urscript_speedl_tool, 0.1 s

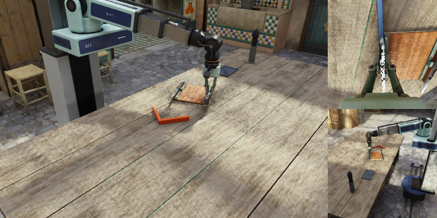R 214 557 1143, 1 100 0, -94 1 33, 11. Base. Camera 610, 0 50 87, 100 0 0

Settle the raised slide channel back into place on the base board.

speedl(in_tool([0.000, 0.000, 0.000, 0.00, 0.00, 0.00]), a=5)
rq_move(255)
set_base([0.000, 0.000, 0.00])
